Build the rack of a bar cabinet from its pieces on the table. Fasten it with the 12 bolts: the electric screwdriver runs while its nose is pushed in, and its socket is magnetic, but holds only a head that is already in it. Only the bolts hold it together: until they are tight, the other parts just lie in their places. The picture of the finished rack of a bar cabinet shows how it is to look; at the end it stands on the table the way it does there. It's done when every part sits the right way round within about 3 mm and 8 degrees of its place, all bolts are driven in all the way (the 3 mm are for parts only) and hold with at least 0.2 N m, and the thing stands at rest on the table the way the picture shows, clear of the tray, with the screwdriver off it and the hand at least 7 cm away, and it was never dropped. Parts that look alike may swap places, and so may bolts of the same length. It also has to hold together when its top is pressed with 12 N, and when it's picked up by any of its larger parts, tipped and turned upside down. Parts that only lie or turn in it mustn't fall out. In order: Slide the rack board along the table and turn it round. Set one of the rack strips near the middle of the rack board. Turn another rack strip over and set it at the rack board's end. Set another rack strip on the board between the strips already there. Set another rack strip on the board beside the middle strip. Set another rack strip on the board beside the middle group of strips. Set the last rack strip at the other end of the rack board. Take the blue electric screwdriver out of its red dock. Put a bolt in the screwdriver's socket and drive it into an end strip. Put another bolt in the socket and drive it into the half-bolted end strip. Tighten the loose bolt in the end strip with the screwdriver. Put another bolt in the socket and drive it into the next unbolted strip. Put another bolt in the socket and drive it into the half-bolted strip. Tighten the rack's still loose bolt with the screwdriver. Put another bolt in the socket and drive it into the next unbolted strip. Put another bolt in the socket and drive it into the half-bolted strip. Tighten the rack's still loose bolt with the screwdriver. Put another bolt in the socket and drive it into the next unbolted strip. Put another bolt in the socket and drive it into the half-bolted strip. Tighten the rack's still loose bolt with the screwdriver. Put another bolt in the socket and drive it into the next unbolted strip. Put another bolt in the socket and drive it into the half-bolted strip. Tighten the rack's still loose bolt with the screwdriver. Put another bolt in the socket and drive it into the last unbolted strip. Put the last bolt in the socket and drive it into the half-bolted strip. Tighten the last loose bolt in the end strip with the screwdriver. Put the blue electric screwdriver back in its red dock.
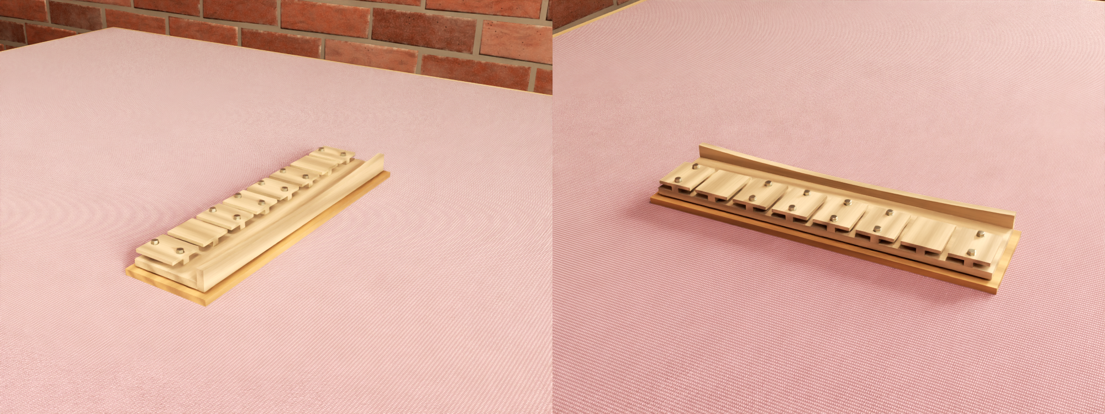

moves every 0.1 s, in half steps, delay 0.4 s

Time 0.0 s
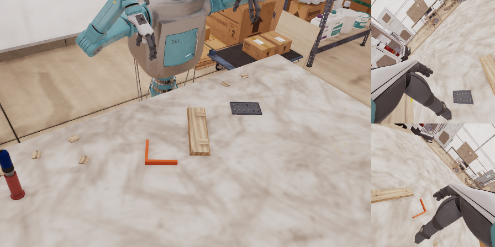C540 R474668565500600500558500418096t515488623i521606624m504606625e415677588 L574648616500600500443500582096t515512623i521394624m504394625e602642679

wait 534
B499494500
B498482500
B497468501
B495456501
B494447501
B494442502
B494441502
B494444501
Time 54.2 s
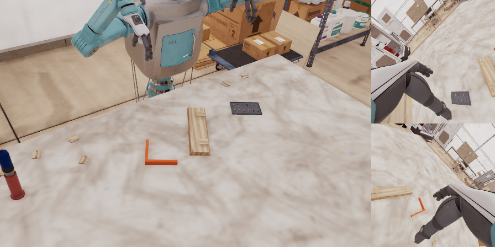C540 R469668562500600500558500418096t515488623i521606624m504606625e409677585 L568648613500600500442500582096t515512623i521394624m504394625e595642675

B494451501
B495462501
B497475501
B499489500
hold
